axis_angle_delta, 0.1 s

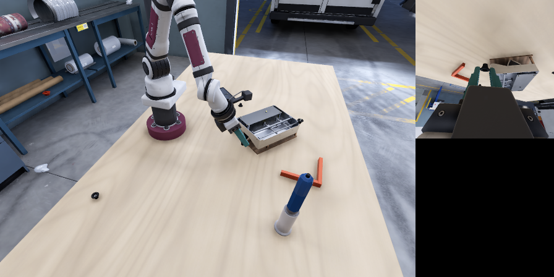R 357 -107 117, 43 29 -86, -53 85 2, 22. Camera 400 -648 591, -23 71 -66, 95 30 0

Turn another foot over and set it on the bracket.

position: 3.1 4.1 0.9; rotation: 0.39 -0.85 0.35 8.6; gripper: 1.7
